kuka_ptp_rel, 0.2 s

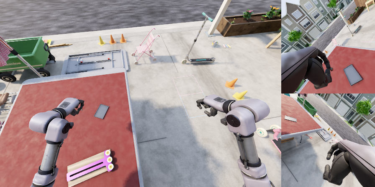R joints 10 36 123 47 -89 -2, 484 -336 1048, 0 1 -100, 90 45 0, 6, tips 16 31 108, 22 61 109, 5 43 74, -11 40 66, -27 38 60. L joints 2 27 118 27 -67 -1, 518 354 998, 23 2 -97, -95 23 -22, 0, tips 15 -39 108, 21 -52 110, 5 -44 67, -12 -41 59, -27 -39 54. Torso joints 528. Base. Head 0 58. Camera 229 0 1627, 53 0 -85, 0 -100 0

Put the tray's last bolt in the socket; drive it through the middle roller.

R: GRIP(6.1)
L: PTP_REL {A1 -0.81, A2 5.09, A3 2.26, A4 5.41, A5 0.89, A6 -0.49}
L: GRIP(0.4)
